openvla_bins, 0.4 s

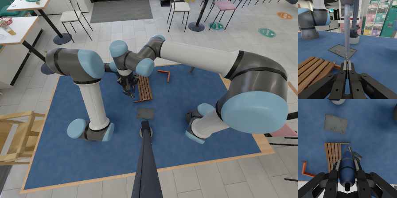R -126 -90 665, 0 43 90, -98 16 -7, 30. L -146 -28 874, 49 86 -16, -86 45 -22, 2. Camera 843, 0 -43 -90

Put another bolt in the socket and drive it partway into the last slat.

128 128 128 128 128 128 0 132 135 128 127 128 128 0
